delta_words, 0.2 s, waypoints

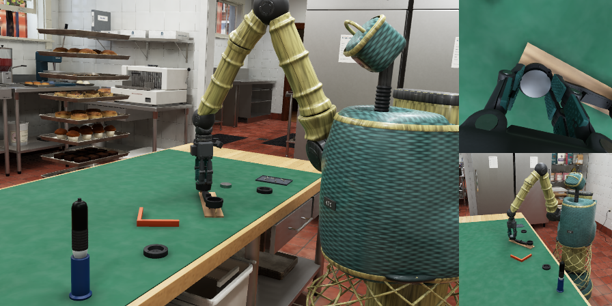R -77 447 1717, 4 100 2, 31 1 -95, 47. Base. Camera 523, 1 20 98, 100 -5 0

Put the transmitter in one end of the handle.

R right 1 tipnear 2 ccw 1 tipleft 3 close 9 B500500500
